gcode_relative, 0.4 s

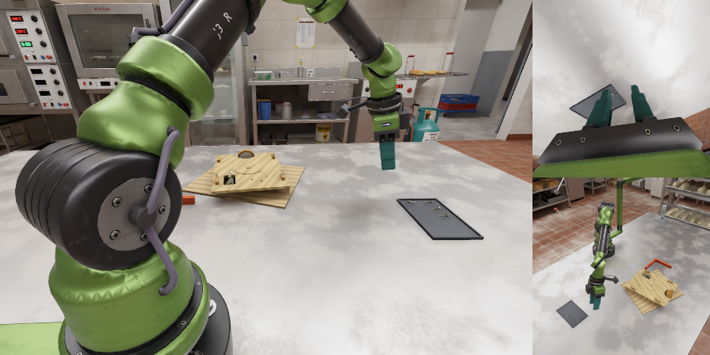R 368 -428 97, 4 -27 -96, 93 -35 14, 36. Camera -174 -122 314, 90 -2 -43, -3 -100 -1

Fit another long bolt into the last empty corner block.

G91 G1 X-42.2 Y-65.2 Z-26.2 A-2.3 B5.6 C10.4 S35.7
